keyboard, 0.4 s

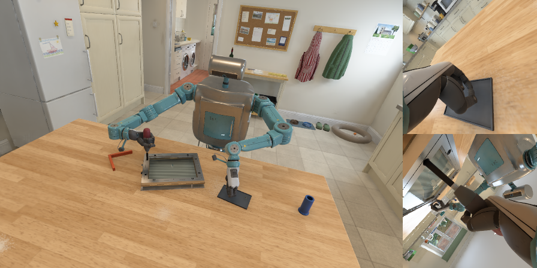R -185 561 863, 65 0 -76, 76 -7 65, 0, tips 35 63 103, 20 36 70, 5 35 69. L 208 726 733, 0 100 0, -16 0 99, 0, tips 18 -39 106, 20 -52 108, 7 -44 70. Base. Camera 1501, 5 48 87, 99 -10 0

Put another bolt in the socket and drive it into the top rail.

R> a1 f2
